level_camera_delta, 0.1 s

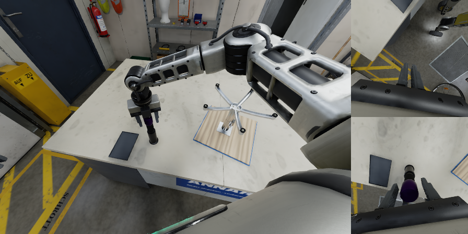R -114 427 334, 0 100 1, 95 -1 31, 60. L -464 326 120, 0 100 0, 30 0 -95, 9. Base. Head -18 50. Camera 589, 0 77 64, 100 0 0

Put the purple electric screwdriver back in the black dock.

R500460500 L500500500500500500501 B500500500
